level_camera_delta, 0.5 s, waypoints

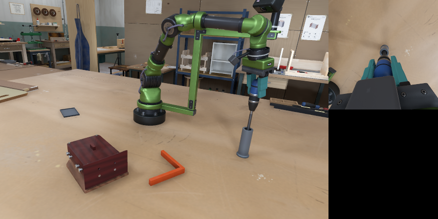R 336 192 740, 20 98 9, 41 0 -91, 36. Camera 450, 2 35 94, 100 -5 0

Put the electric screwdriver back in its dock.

R499556500500500500490
